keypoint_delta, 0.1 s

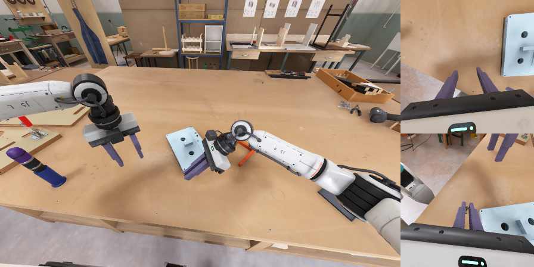R -46 457 263, -68 72 -17, -22 2 98, 11. L -251 395 293, 0 100 1, 85 0 53, 58. Base. Camera 534, 0 68 73, 100 0 0

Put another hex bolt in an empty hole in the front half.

R498501502500499505502499497 B500500500
